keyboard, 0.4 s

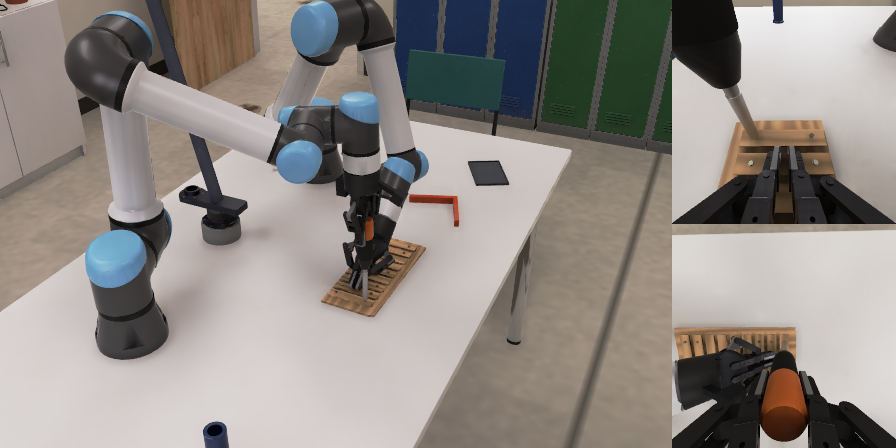R 46 815 1310, 4 100 -2, -47 0 -88, 32. L 35 973 1363, -37 64 -67, -88 0 48, 8. Camera 1013, -1 52 85, 100 2 0

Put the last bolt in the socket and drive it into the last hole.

R> d1 f3 x18
